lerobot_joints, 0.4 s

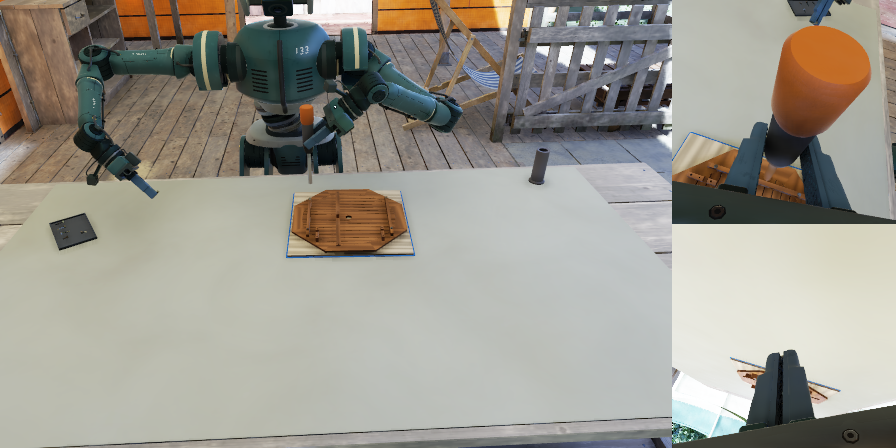R joints 13 94 -35 104 -43 54 -122, 380 -358 98, 20 67 -72, -89 -19 -42, 2. L joints 53 50 -40 123 -80 69 -23, 393 73 243, 7 -79 -61, -100 -10 0, 29. Torso joints 333. Base. Camera 1610 95 793, -83 3 -55, 5 100 -1
{"right_j1.pos": 13.2, "right_j2.pos": 93.8, "right_j3.pos": -34.9, "right_j4.pos": 104.1, "right_j5.pos": -43.4, "right_j6.pos": 54.2, "right_j7.pos": -122.0, "right_grip.pos": 2, "left_j1.pos": 52.8, "left_j2.pos": 50.0, "left_j3.pos": -40.5, "left_j4.pos": 122.7, "left_j5.pos": -80.2, "left_j6.pos": 69.4, "left_j7.pos": -22.9, "left_grip.pos": 26, "t1.pos": 332.7, "forward.pos": 0.0, "left.pos": 0.0, "turn_left.pos": 0.0}

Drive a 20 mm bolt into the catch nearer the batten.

{"right_j1.pos": 13.6, "right_j2.pos": 83.8, "right_j3.pos": -34.7, "right_j4.pos": 109.1, "right_j5.pos": -38.0, "right_j6.pos": 49.0, "right_j7.pos": -112.6, "right_grip.pos": 0, "left_j1.pos": 61.8, "left_j2.pos": 33.7, "left_j3.pos": -49.4, "left_j4.pos": 116.5, "left_j5.pos": -93.4, "left_j6.pos": 68.8, "left_j7.pos": -9.7, "left_grip.pos": 0, "t1.pos": 332.8, "forward.pos": 0.0, "left.pos": 0.0, "turn_left.pos": 0.0}
